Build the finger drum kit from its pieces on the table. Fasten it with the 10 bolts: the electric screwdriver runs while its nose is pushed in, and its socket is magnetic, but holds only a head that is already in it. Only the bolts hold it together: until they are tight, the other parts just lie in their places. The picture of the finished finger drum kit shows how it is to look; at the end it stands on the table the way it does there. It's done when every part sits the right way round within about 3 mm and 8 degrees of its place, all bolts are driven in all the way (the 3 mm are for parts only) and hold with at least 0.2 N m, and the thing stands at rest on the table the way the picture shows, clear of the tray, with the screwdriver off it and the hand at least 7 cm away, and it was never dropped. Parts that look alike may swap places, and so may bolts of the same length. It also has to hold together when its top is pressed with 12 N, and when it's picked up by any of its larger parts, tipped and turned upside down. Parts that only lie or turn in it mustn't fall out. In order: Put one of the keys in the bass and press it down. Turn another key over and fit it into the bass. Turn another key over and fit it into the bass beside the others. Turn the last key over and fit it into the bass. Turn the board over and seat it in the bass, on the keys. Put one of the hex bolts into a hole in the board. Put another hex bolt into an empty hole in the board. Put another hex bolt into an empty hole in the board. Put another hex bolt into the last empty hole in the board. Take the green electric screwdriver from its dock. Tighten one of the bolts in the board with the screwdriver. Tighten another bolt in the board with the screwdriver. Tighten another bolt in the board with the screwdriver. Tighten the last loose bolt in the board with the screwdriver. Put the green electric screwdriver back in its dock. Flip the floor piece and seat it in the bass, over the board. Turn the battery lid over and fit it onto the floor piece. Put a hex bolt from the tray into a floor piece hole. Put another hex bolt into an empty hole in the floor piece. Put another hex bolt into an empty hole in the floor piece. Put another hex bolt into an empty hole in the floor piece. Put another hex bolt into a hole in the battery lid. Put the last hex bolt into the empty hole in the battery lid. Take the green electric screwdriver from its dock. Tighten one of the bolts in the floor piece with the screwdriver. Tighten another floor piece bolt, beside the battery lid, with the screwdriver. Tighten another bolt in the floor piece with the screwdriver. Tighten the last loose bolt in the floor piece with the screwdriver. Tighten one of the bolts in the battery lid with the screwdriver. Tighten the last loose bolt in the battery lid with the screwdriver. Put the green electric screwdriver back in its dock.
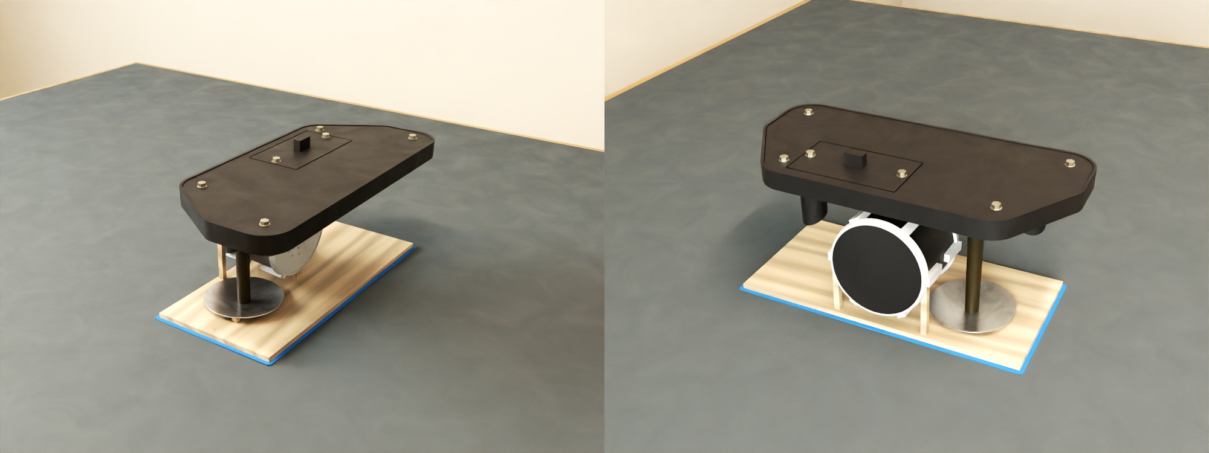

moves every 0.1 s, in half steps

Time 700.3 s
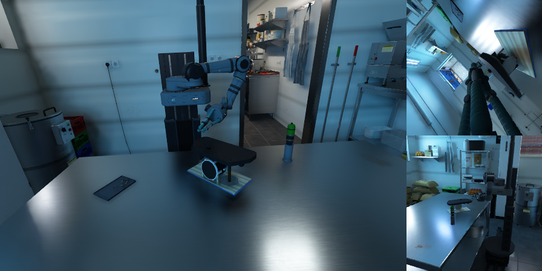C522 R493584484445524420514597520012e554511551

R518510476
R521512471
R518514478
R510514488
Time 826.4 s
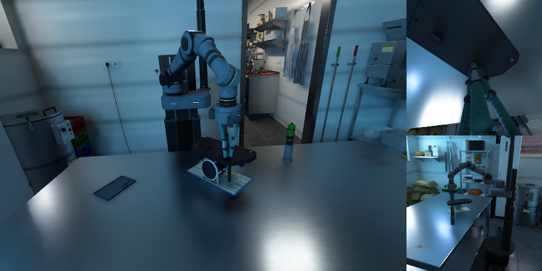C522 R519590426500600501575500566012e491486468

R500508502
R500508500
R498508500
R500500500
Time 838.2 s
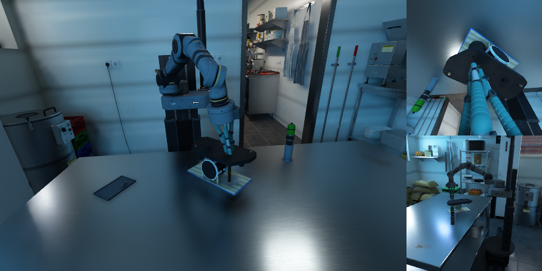C522 R521586427523596515416527453012e480489463

R495492483525524440500
R497492484521526441500
R495490483519528439500
R495490483515532440500
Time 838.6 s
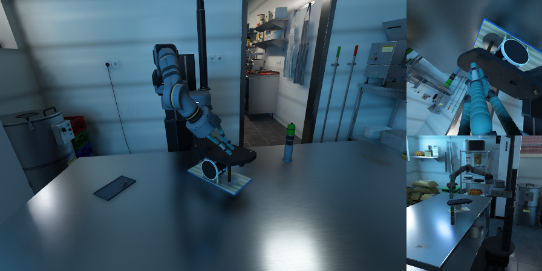C522 R520585423564574521430568476012e461499456

R494492481511536443500
R492492481510540447500
R490492480507546452500
R489494476504552456500
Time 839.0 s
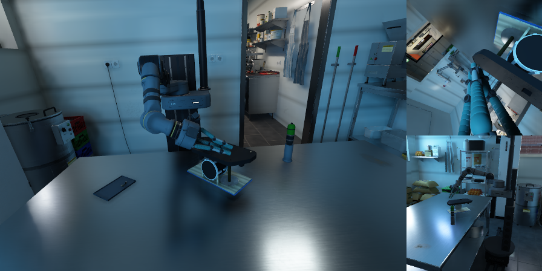C522 R518583419591541502459591499012e446507455

R485500474502552467500
R483508475498546480500
R486512480496534491500
R492508491497516496500
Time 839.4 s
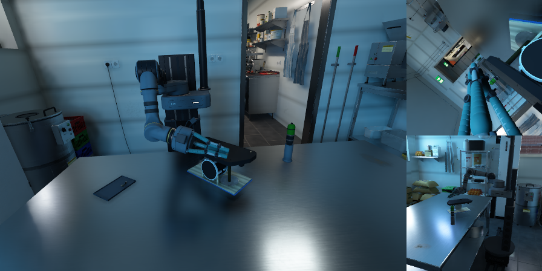C522 R515584414592525470477597508012e444511458

hold
R500502500
hold
hold
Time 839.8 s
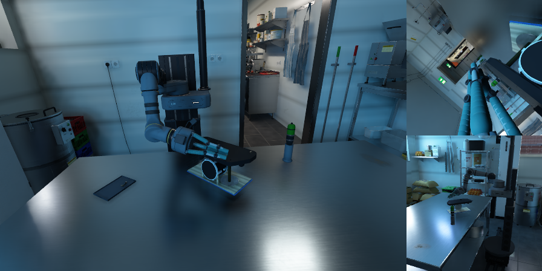C522 R515584413592524469477597508012e444511458

hold
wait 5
R505502507
R514504518
R519508527
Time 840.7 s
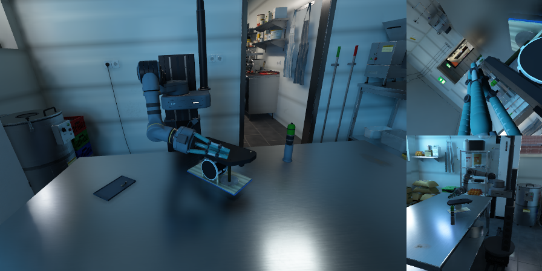C522 R517585416592524469477597508012e445511458

R520510531
R517512523
R511516514500498500500
R505512507
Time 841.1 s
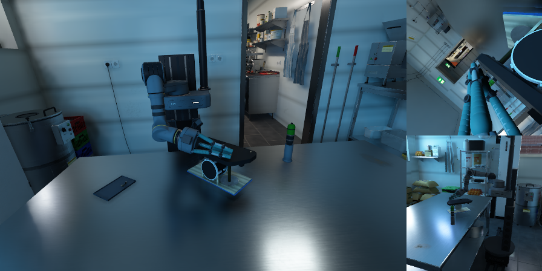C522 R520588420592524469477597508012e448513459

R500504502
hold
hold
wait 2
R500502500
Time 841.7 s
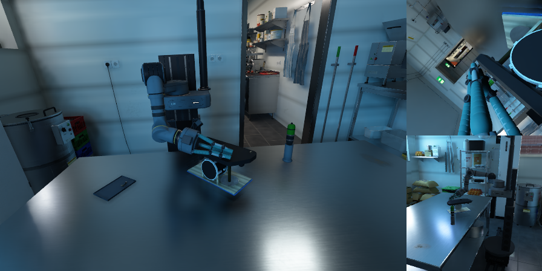C522 R520588420592524469477597508012e448513459

R500504500
R500506500
R500506500
R500506500
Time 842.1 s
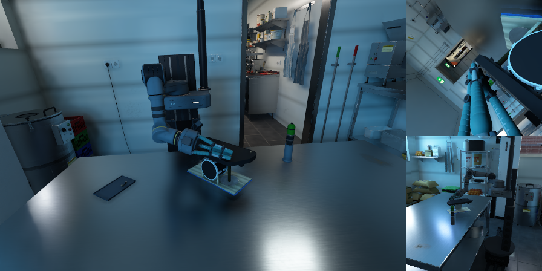C522 R520589421592524469477597508012e448514458

R500506500
R500500500
hold
hold
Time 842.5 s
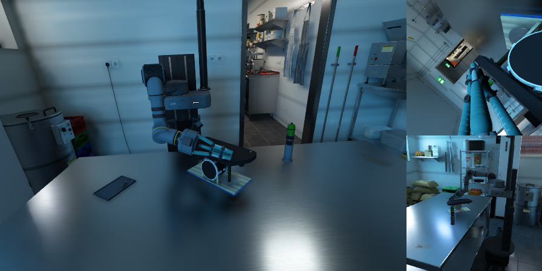C522 R520589421592524469477597508012e448514458

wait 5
R502502500
R504504499
hold
R504504499
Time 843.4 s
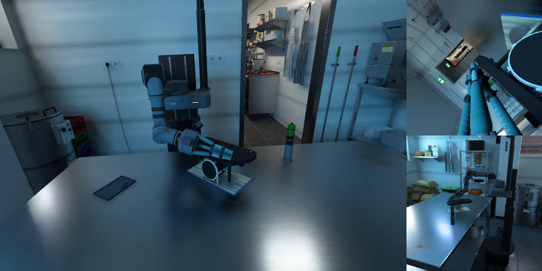C522 R520589421592524469477597508012e449515458

R506504499
R506502497
hold
R501502496
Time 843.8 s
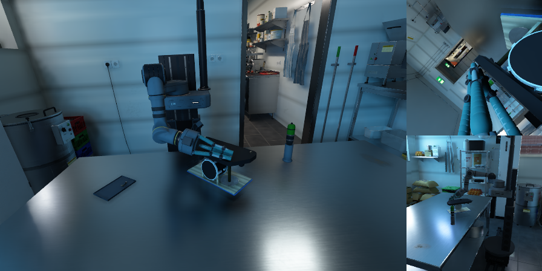C522 R520589421592525470477597508012e449514458

R499502496
R497502496
R495502497
R496502499
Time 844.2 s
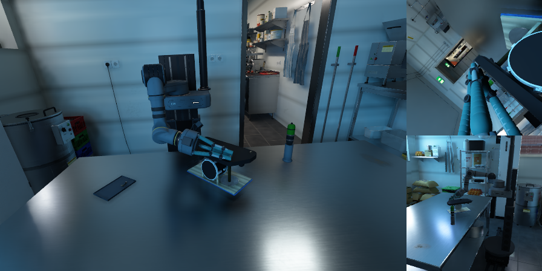C522 R520589421592524470477597508012e448515458

R496500499
R494502501
R494502501
R494502501
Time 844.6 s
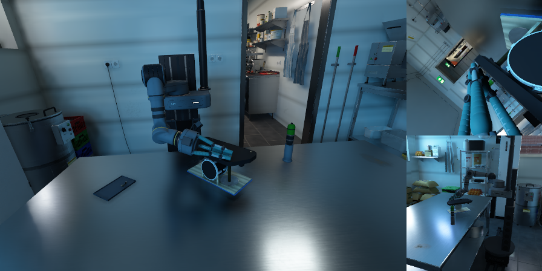C522 R520589421592524469478597508012e448515458

R496502501
hold
R500502502
hold
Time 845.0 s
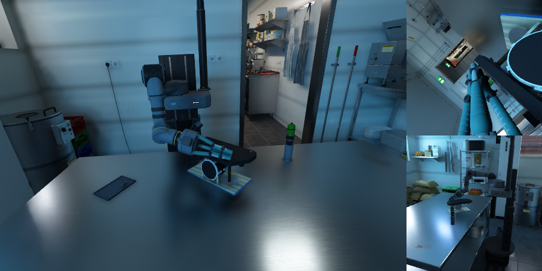C522 R520589421592524469477597508012e448515458

R502502500
R502502500
hold
R500500498
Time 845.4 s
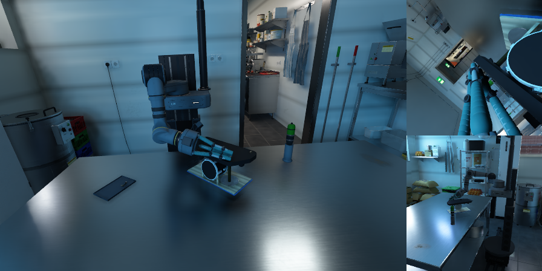C522 R520590421592524469477597508012e448515458

hold
hold
hold
hold
Re508494478
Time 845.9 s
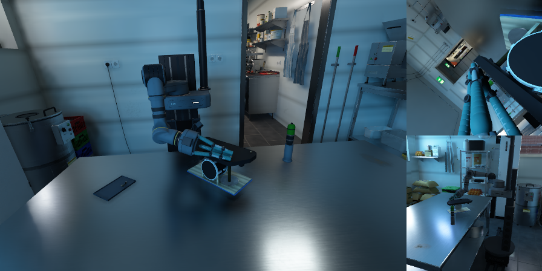C522 R520590421592524469477597508012e448515458

hold
hold
R500500500
R498500502
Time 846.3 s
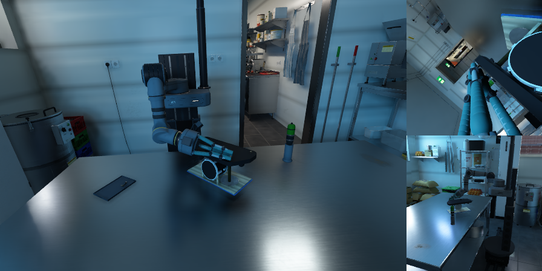C522 R520589420592524469477597508012e449514456

hold
hold
hold
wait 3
R498500502
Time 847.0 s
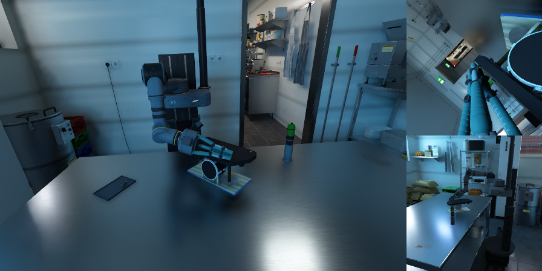C522 R520589421592524469477597508012e449514456

R498504502
R498504502
R496506503
R496504503
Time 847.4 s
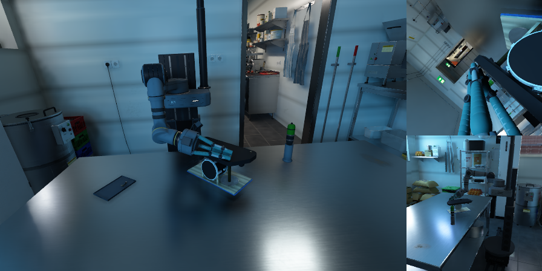C522 R519589421592523469478597508012e449514456

R494504501
R496504499
hold
R501502496
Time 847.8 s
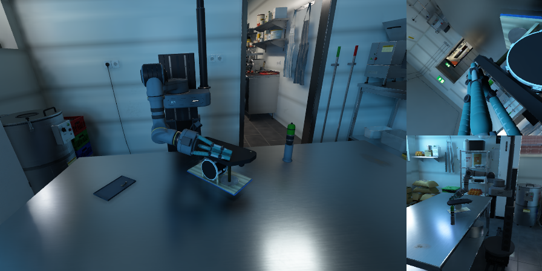C522 R519589421592524469478597508012e449514456

R503502495
R505502495
R506502499
hold
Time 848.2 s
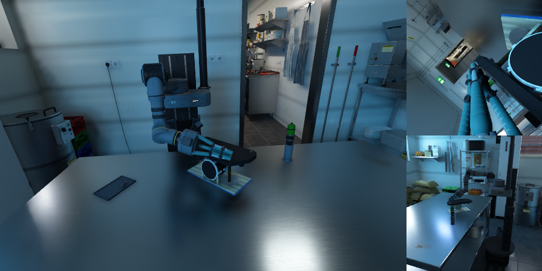C522 R520589420592524469477597508012e449514456

R506502501
hold
R505502503
hold
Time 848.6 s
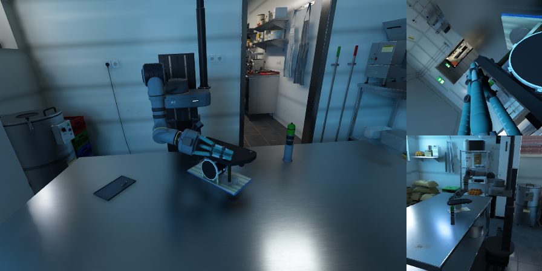C522 R520589420592524469477597508012e450514456

R501502504
R499502504
R497502507
R497502505
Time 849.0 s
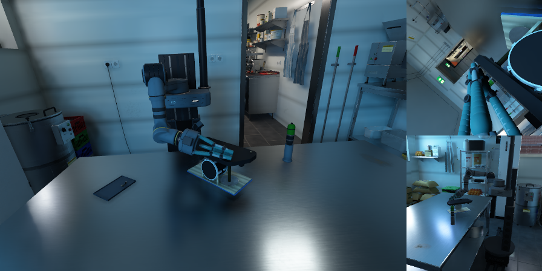C522 R520589421592524469477597508012e450514456

R496502501
R497502496
hold
R499502496
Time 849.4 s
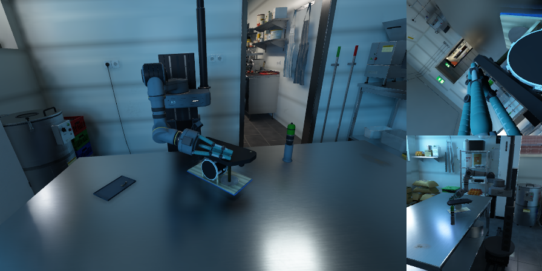C522 R520589421592524469477597508012e449514456

hold
hold
hold
Re506496478
R500502498
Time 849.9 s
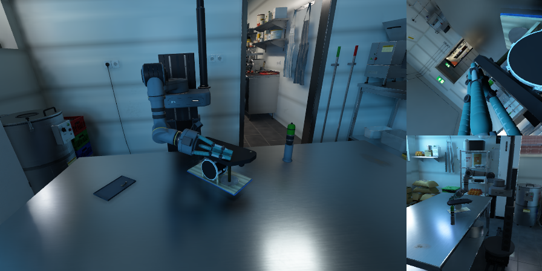C522 R519589421592524469477597508012e450514454

R504504497
R502504498
R504500497
R506500497
